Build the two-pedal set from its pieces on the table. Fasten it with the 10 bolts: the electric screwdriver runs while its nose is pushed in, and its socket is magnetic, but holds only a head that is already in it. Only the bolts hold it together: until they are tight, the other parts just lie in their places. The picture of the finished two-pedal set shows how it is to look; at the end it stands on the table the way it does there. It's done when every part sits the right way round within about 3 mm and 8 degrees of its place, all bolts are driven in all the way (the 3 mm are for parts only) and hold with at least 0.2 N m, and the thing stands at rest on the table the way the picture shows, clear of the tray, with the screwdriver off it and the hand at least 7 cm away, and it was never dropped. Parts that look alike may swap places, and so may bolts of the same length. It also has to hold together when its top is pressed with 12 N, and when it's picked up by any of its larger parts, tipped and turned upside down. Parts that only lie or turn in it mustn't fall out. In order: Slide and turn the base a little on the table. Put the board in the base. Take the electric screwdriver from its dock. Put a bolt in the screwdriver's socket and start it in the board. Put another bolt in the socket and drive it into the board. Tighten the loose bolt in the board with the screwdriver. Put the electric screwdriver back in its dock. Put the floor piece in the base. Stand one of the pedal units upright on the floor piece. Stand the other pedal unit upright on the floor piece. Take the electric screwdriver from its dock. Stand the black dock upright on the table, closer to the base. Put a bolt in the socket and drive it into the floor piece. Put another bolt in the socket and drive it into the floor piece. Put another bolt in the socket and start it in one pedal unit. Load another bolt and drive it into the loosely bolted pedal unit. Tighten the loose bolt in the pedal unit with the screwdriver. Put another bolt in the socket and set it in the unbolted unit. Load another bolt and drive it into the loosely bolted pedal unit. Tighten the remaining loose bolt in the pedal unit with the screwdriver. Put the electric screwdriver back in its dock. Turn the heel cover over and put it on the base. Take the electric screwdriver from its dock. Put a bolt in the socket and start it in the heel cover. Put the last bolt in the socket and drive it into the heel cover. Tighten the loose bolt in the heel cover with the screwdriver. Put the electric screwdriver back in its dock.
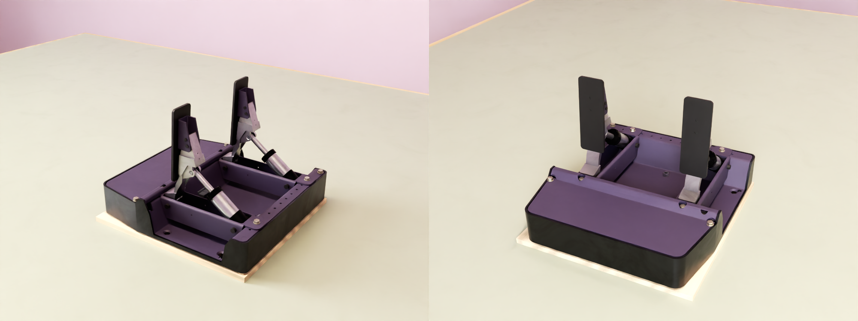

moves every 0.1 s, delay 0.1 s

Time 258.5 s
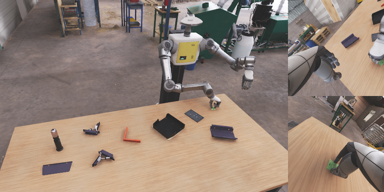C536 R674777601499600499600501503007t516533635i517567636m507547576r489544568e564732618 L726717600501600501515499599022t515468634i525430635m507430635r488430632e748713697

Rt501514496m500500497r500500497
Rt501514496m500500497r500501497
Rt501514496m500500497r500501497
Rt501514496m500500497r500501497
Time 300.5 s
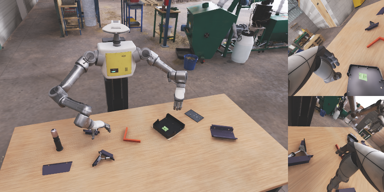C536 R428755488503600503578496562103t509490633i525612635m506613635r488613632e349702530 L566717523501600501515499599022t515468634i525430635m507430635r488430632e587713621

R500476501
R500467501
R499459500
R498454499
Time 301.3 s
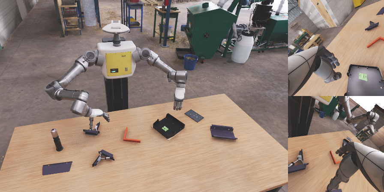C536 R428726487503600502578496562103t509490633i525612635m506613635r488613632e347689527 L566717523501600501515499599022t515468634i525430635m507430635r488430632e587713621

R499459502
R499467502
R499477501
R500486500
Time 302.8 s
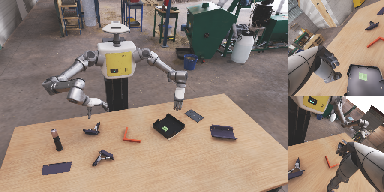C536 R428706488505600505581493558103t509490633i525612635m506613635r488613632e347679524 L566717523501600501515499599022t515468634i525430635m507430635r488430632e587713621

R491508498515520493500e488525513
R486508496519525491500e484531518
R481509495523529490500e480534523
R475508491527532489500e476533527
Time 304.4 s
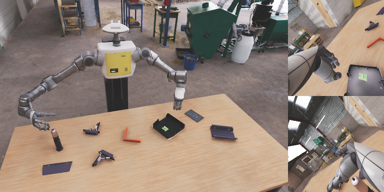C536 R353710474600508505505492400103t509490633i525613635m506613635r488613632e311712582 L565717523501600501515499599022t515468634i525430635m507430635r488430632e587713621

R473497502506508494500
R487498502503504497500
hold
hold
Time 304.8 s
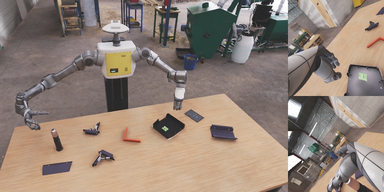C536 R343709474600501494494499400103t509490633i525613635m506613635r488613632e309712589 L565717523501600501515499599022t515468634i525430635m507430635r488430632e587713621

R501498502
hold
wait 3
R500502501
R500508501
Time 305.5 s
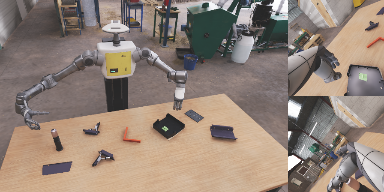C536 R343709474600501494494499400103t509490633i525613635m506613635r488613632e309712589 L565717523501600501515499599022t515468634i525430635m507430635r488430632e587713621

R501519501
R502529501
R502538502
R502544503
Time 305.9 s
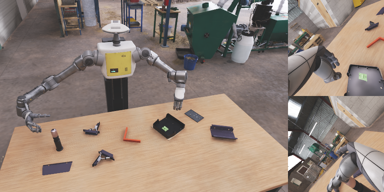C536 R343717474600501494494499400103t509490633i525613635m506613635r488613632e312716588 L565717523501600501515499599022t515468634i525430635m507430635r488430632e587713621

R505543503500500499500
R508537502e514515495
R512526501
R514516501500500501500
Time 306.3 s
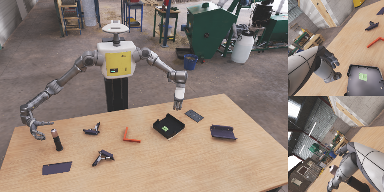C536 R346736475600499494494499400103t509490633i525613635m506613635r488613632e319726586 L565717523501600501515499599022t515468634i525430635m507430635r488430632e587713621

R513507501
R510502501
R506499501
hold
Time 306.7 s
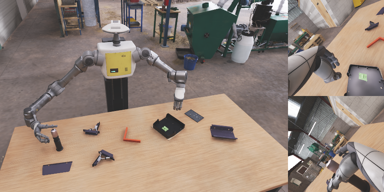C536 R350739474600500494494499400103t509490633i525613635m506613635r488613632e320727586 L565717523501600501515499599022t515468634i525430635m507430635r488430632e587713621

hold
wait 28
R502499501
R504498501
R509498501
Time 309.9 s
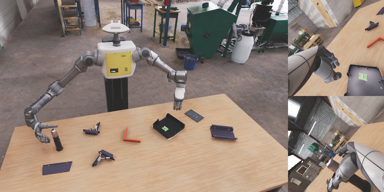C536 R351740474600500494494499400103t509490633i525613635m506613635r488613632e320728586 L565717523501600501515499599022t515468634i525430635m507430635r488430632e587713621

R514498501
R520498501
R524497501
R526498501
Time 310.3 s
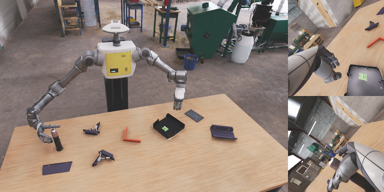C536 R356739474600500494494499400103t509490633i525613635m506613635r488613632e321729587 L565717523501600501515499599022t515468634i525430635m507430635r488430632e587713621

R526498501
R524499501
R521499501
R515498501
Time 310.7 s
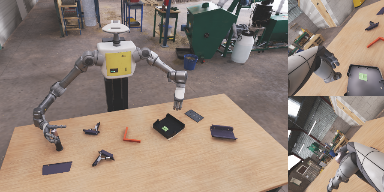C536 R367739473600500495495499400103t509490633i525613635m506613635r488613632e323731588 L565717523501600501515499599022t515468634i525430635m507430635r488430632e587713621

R509499501e499498499
R504499501
R502499501
hold
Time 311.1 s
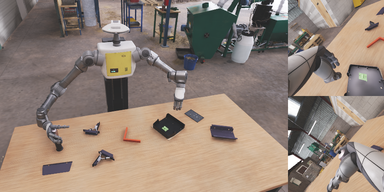C536 R371739473600500494494499400103t509490633i525613635m506613635r488613632e323731588 L565717523501600501515499599022t515468634i525430635m507430635r488430632e587713621

hold
hold
hold
R500499501500500500500
Rt500502501i500494502m500499500
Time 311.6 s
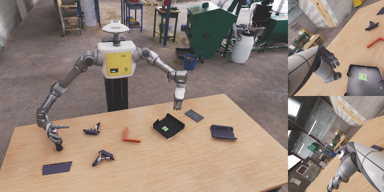C536 R371739473600500494494499400103t509490633i525613635m506613635r488613632e322730588 L565717523501600501515499599022t515468634i525430635m507430635r488430632e587713621

Rt503519504i499463501m500484500r500493501
Rt507541501i497435478m499445481r500461496
Rt511563489i497440444m499434453r500429464
Rt511557478i498476438m500455442r501441437
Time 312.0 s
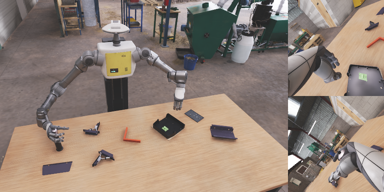C536 R371739473600500494494499400026t513521637i523555624m505571626r488584631e322730588 L565717523501600501515499599022t515468634i525430635m507430635r488430632e587713621

Rt508535480i500500460m500487458r501475443
Rt504516488i501505483m500499480r501498469
Rt502509492i501506488m501501486r500502484
Rt502508493i500506485m501502486r500504484
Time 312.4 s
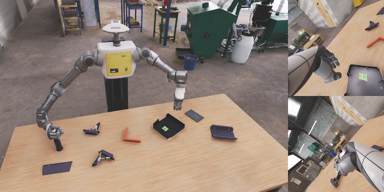C536 R372739473600500495495499400000t522561619i522541581m505541581r489537576e323731588 L566717523501600501515499599022t515468634i525430635m507430635r488430632e587713621

Rt502510493i500508486m501504485r500505484
Rt502508495i500508484m500505486r500506483
Rt502508495i501509484m500506485r500508484
R500496502i501509482m500507484r500508482
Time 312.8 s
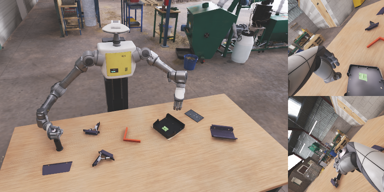C536 R372739473600500495495498400000t522563616i522540580m506540580r489536575e323731587 L565717523501600501515499599022t515468634i525430635m507430635r488430632e587713621

R500493501i501510483r500510483
R499488501i501510483m500508483r500509481
R499483502i501510482m500509482r500510482
R501476502m500508482
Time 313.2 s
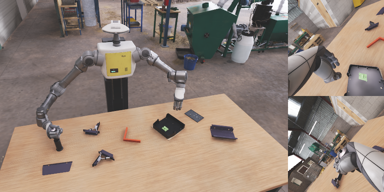C536 R371735473600499495495499400000t522563616i522540579m506539579r490535573e321729588 L565717523501600501515499599022t515468634i525430635m507430635r488430632e587713621

R501471502m500509482r500510482
R501465501i500510482m500509481
R501460501r500510482
R501457501500500501500i500510481m500509481r500510481e482473496
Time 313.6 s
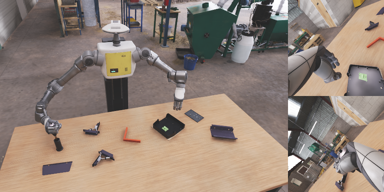C536 R372722473600500494494499400000t522562616i521539578m506538578r490534572e315722589 L565717523501600501515499599022t515468634i525430635m507430635r488430632e587713621

R501457501
R501461501i500510481
R500466501
R500475501e492482496
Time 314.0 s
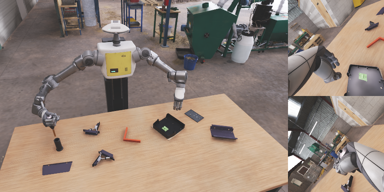C536 R372707473600500494494500400000t522561617i521538577m506537576r490533570e310714588 L565717523501600501515499599022t515468634i525430635m507430635r488430632e587713621

R500484501
R500491502
hold
hold
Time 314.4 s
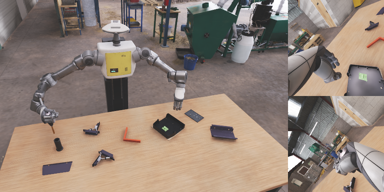C536 R372702473600500494494500400000t522561617i521538577m506537576r490533570e308709587 L565717523501600501515499599022t515468634i525430635m507430635r488430632e587713621

hold
Rm501510482
hold
hold
hold
hold
Ri500511481r500512484
Rm500511483
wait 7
Ri500511482m500511484
hold
Rr500512485
hold
B499503500
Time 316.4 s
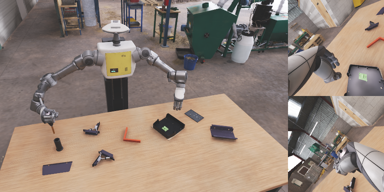C536 R372702473600500494494500400000t522561617i521537577m506537576r490533570e308709587 L565717523501600501515499599022t515468634i525430635m507430635r488430632e587713621

B498510500
B496519500
B494528500
B493536500
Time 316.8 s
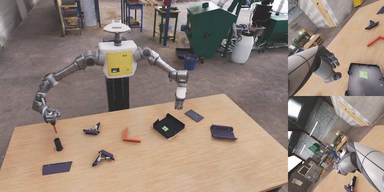C536 R376702475600500494494500400000t522561617i521537577m506537576r490533570e311709589 L570717525501600501515499599022t515468634i525430635m507430635r488430632e590713623

B491544500
B489550501
B488556501
B488561500
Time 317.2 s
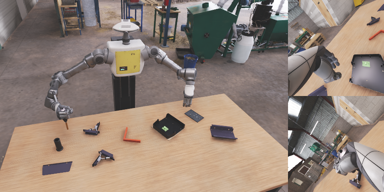C536 R394702485600500495495500400000t522561617i521537577m506537576r490533570e327709598 L587717535501600501515499599022t515468634i525430635m507430635r488430632e606713632

B487565500
B485569501
B485571501
B485571500
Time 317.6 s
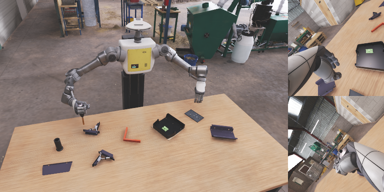C536 R419702498600500495495500400000t522561617i521537577m506537576r490533570e352709611 L613717549501600501515499599022t515468634i525430635m507430635r488430632e630713645

B485571500
B486569500
B486567501
Rm500511485 B487564501
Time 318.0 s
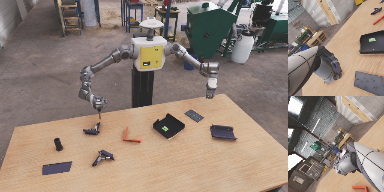C536 R446702513600500495495499400000t522561617i521537577m506537576r490533570e378709625 L639717563501600501515499599022t515468634i525430635m507430635r488430632e657713660

B488558500
B489553500
R499500500500500501500 B490546501
B492539501
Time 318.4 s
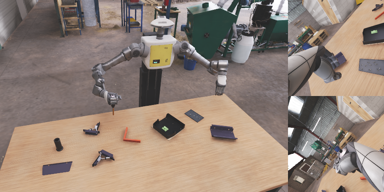C536 R468702524600500495495499400000t522561617i521538577m506537577r490533571e401709637 L661717576501600501514499599022t515468634i525430635m507430635r488430632e679713672

B494531500
B495523500
B497514500
R497499501
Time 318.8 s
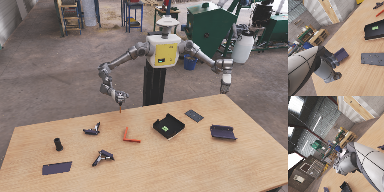C536 R479702530600500495495499400000t522561617i521538577m506537577r490533571e413709644 L672717582500600501514499599022t515468634i525430635m507430635r488430632e692713679

hold
hold
hold
hold
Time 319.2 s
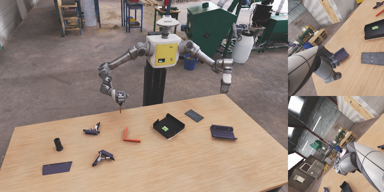C536 R479702530600500495495500400000t522561617i521538577m506537577r490533570e414709645 L672717581501600501514499599022t515468634i525430635m507430635r488430632e693713680

Rm501511484
Rr499512485
hold
Rm500511484
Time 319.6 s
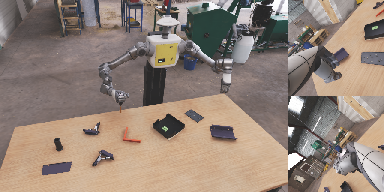C536 R479702530600500495495500400000t522561617i521538577m506537577r490533571e414709645 L672717582501600501514499599022t515468634i525430635m507430635r488430632e693713680

hold
hold
Rr500512485
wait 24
Ri499511483
hold
hold
Rr500512485
hold
hold
hold
hold
Ri500511482
hold
hold
hold
hold
hold
hold
hold
hold
hold
hold
hold
Ri501511483
hold
hold
Rm500511483
hold
hold
hold
hold
hold
hold
hold
Ri500511483 Lt500502500i500497501m500501499
Lt498511502i499486503m499511491r500506497
Lt496526502i497471502m499522472r500521481
Lt495532500i493466499m500521456r501529458
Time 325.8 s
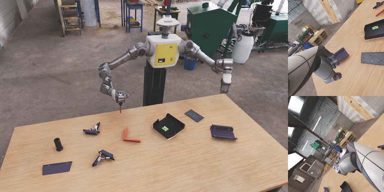C536 R479702530600500495495500400000t522561617i521538577m506537577r490533571e414709645 L672717582501600501514499599026t515472635i525425637m506434632r488431631e693713680

Lt496530497i493473496m501510462r500518454
Lm501500477r501503464
Li498495498m501499490
Rr500512484 Lm500499495r501499492
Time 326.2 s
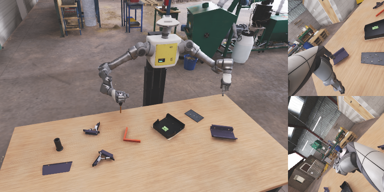C536 R479702530600500495495500400000t522561617i521538577m506537577r490533571e414709645 L672717582501600501514499599070t509507634i517389635m506454585r489458579e693713680

Lr500500497
hold
hold
L499501501500501500500
L496504500500503500500
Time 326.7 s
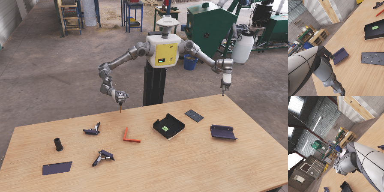C536 R479702530600500495495500400000t522561617i521538577m506537577r490533571e414709645 L672717582501600501514499599072t509510633i517391635m506453580r489456571e693713680

L491509499500505501500t501495501i500502500
L485515498500509501500t501491501i499505500
L480521496500513501500t502489501i500507500
L476526494500516501500t502490500i500505499
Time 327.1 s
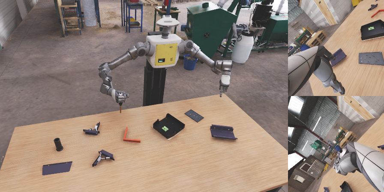C536 R479702530600500495495500400000t522561617i521538577m506537577r490533571e414709645 L668721581500600501522499598064t509505634i516397637m506453580r489456571e692714679

L473528493500517502500t502491498i500504498
L472529494500517502500t502491496i500505499
L472530494500517502500t502491492i500507496
L471531494500518502500t503490491i500509493
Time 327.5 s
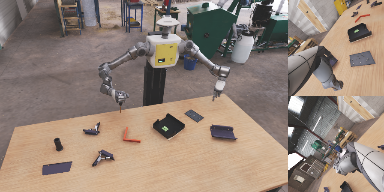C536 R479702530600500495495500400000t522561617i521538577m506537577r490533571e414709645 L657733578499600502545499589047t512492632i516403635m506453580r489456571e688719677

L471530494500518502500t503490492i500509490
L471529496501518501500t502490496i500509492
L471529496501517501500t501493498i500509495
L470528495501517502500i501510499
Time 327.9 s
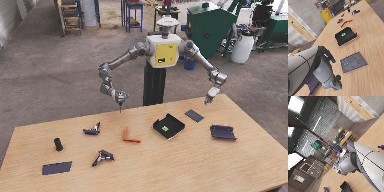C536 R479702530600500495495500400000t522561617i521538577m506537577r490533571e414709645 L644746576498600504567499575028t515478623i517417625m506453580r489456571e683723672

L469528494501518502500t500498500i501510500
L470528493500518501500t500498500i501510500e481509478
L473526493500516501500t500496500i501511500
L476523494501514501500t501494500i501506500
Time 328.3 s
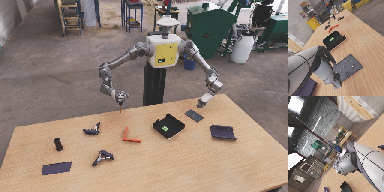C536 R479702530600500495495500400000t522561617i521538577m506537577r490533571e414709645 L631758573497600506584499555018t516475622i518429624m506453580r489456571e676727664

L481518496501512501500t501492500i500505499
L487512498500508501500i500501499
L494507500500504500500t500496499i501508497m500500499r500500499
Lt501490496i503514494m500500497r500500497
